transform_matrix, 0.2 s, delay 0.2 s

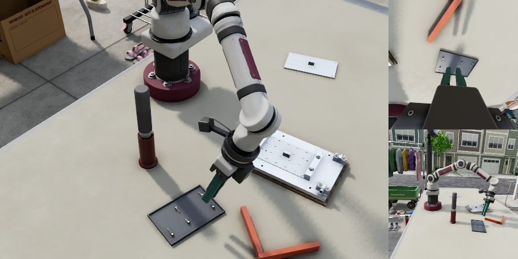R 382 -309 81, -28 -17 -95, 1 -99 17, 12. Camera 716 -785 821, -45 57 -69, 77 63 1
matrix: 0.960 0.006 -0.280 0.382 -0.043 -0.985 -0.167 -0.309 -0.277 0.172 -0.945 0.081; gripper: 0.012

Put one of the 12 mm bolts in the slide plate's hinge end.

matrix: 0.944 -0.245 -0.222 0.362 -0.241 -0.969 0.044 -0.354 -0.226 0.012 -0.974 0.037
